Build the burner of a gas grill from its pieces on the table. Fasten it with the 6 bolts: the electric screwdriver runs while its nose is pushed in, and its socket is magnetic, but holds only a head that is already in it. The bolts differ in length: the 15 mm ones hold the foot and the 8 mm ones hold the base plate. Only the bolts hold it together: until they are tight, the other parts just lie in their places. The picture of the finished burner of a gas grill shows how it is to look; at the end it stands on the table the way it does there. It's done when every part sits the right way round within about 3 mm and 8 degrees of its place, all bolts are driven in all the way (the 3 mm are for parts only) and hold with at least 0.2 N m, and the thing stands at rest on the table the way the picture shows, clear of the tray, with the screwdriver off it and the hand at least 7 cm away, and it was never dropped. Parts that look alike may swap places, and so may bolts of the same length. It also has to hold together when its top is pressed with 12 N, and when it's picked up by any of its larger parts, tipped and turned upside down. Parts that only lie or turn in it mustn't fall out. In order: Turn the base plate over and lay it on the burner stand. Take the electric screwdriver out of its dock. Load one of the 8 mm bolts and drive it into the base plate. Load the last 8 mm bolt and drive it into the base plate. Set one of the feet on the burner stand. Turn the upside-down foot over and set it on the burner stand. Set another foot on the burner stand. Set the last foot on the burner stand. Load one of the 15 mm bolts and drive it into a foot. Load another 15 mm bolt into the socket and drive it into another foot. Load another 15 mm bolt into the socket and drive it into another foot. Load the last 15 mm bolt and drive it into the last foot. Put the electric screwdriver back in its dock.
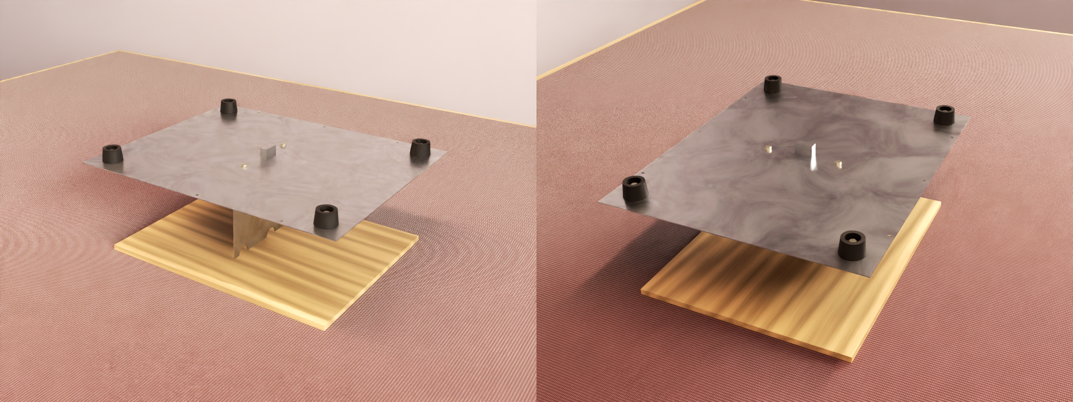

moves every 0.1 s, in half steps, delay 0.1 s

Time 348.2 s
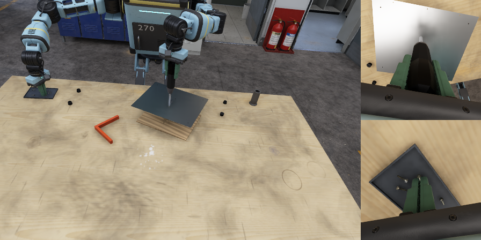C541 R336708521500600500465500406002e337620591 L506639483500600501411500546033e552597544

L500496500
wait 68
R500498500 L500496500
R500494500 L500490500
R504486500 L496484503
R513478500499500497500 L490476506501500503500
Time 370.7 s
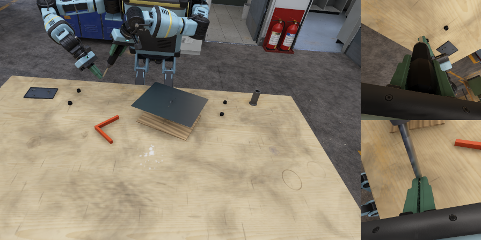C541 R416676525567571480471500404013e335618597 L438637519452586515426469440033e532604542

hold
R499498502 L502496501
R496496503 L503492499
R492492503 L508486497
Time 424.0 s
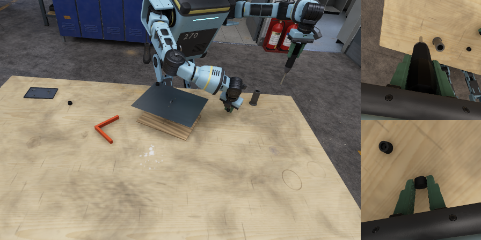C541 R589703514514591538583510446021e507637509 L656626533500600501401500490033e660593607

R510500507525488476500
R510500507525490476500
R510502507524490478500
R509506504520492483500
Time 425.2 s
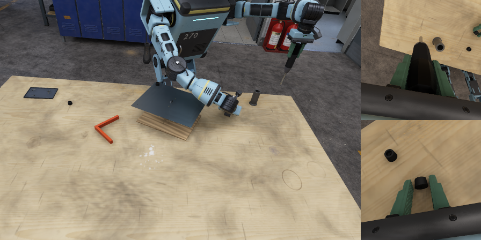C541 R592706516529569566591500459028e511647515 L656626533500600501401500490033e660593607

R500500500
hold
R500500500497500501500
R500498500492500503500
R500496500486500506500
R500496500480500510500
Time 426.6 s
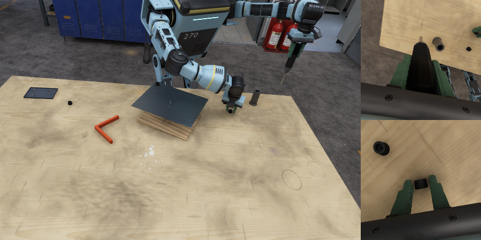C541 R592706516511597523591500459028e513634510 L656626533500600501401500490033e660593607

R499498502466500515500
R499500502465500516500
R501500503465500516500
R501500503468500516500
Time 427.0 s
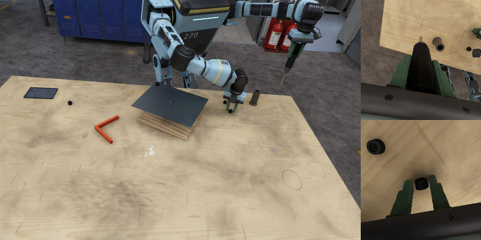C541 R592706516501600501591500459028e518630512 L656626533500600501401500490033e660593607

R500500500468500516500
R498500499466500515500
R500500500466500515500
R499500502466500515500
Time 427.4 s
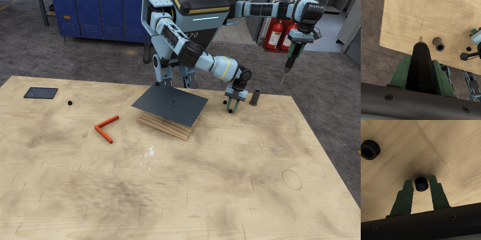C541 R593706516490597477591500459028e527627516 L656626533500600501401500490033e660593607

R499500502465500516500
R500500500468500516500
R501500503468500516500
R499500502472500513500
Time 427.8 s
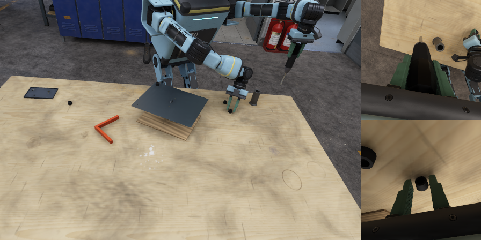C541 R593706516479586454591500459028e536627524 L656626533500600501401500490033e660593607

R499500502478500509500
R500502500486500506500
R500502500
R499500497497500501500
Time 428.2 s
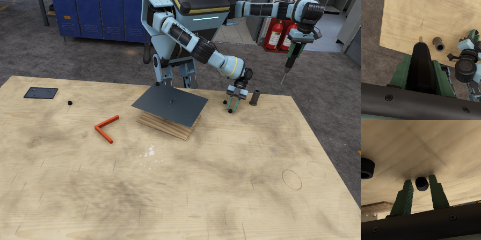C541 R593707517473575440591500459028e542629531 L656626533500600501401500490033e660593607

hold
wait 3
R499500502
hold
hold
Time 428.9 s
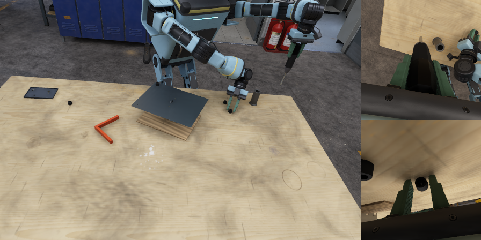C541 R593707517473575439591500459028e543629531 L656626533500600501401500490033e660593607

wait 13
R500500500
R501502498
hold
hold
R499500502500500500472
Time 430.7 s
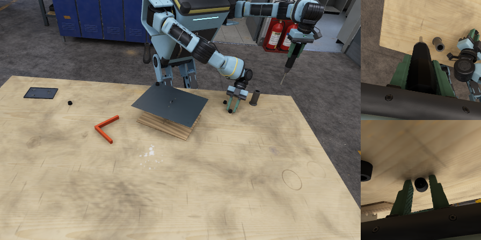C541 R593707516473575439591500459028e543629531 L656626533500600501401500490033e660593607

hold
hold
hold
hold
R500496500
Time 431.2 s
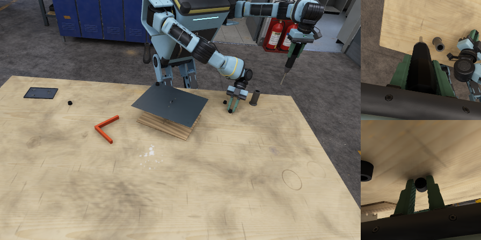C541 R593707516473575439591500459020e543629531 L656626533500600501401500490033e660593607

R498492499
R495480496501500498500
R493470492504502495500
R486460487510506489500
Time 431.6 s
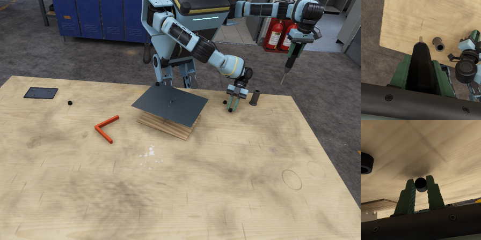C541 R592703516474576440591499458020e541626528 L656626533500600501401500490033e660593607

R478450481515510483500
R471446473519512478500
R467446466523512476500
R465444467524514474500
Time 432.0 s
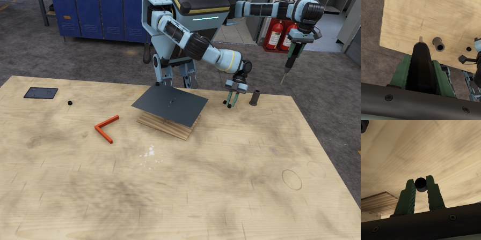C541 R586692510482587453587491451020e527617515 L656626533500600501401500490033e660593607

R465442467522514473500
R465444467522514473500
R463444466525514472500
R461450466524514474500
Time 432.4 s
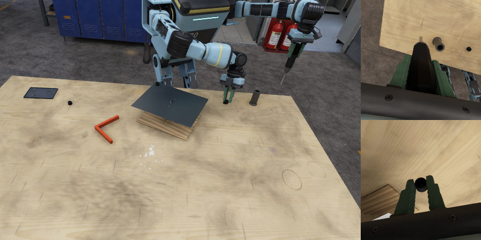C541 R580681504495595468579484441020e512612506 L656626533500600501401500490033e660593607

R460458463524514474500
R458470459524514474500
R452480457525514472500
R449488453524514474500
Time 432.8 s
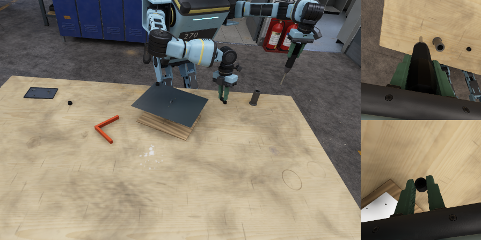C541 R571673495512598485569481430020e490610501 L656626533500600501401500490033e660593607

R447494450522514473500
R447500450522512473500
R444500450523512471500e413516513
R445498449525514472500
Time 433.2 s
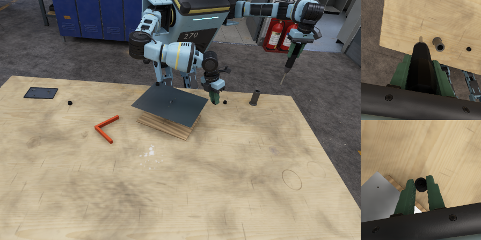C541 R558672483534594502556481419020e465615502 L656626533500600501401500490033e660593607

R445498449524514474500
R447498450522514473500
R445498449523514471500
R444500450525514472500
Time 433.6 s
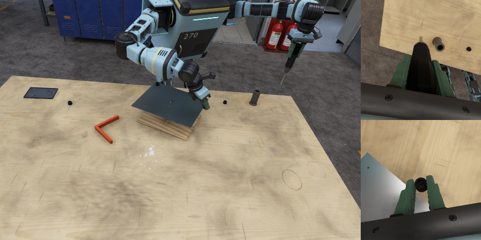C541 R546671472553584513544486411020e452620506 L656626533500600501401500490033e660593607

R446500451524514474500
R448500452522514473500
R449502453521512475500
R456510458519512478500
